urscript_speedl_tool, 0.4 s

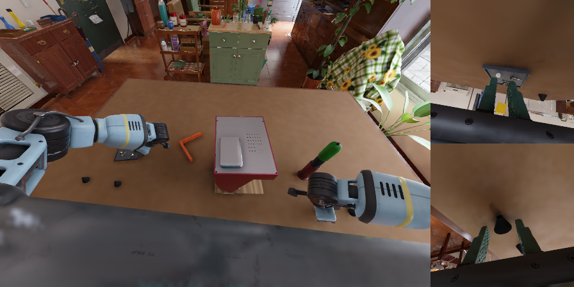R 401 583 124, 47 88 -11, 21 1 98, 44. L -384 571 403, -76 65 9, -11 0 -99, 19. Base. Camera 605, 0 79 61, 100 0 0

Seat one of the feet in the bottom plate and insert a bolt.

speedl(in_tool([-0.021, -0.002, -0.004, 0.02, 1.28, -0.01]), a=5) # right
rq_move(150) # right
speedl(in_tool([0.000, 0.000, 0.000, 0.00, 0.00, 0.00]), a=5) # left
rq_move(211) # left
set_base([0.000, 0.000, 0.000])
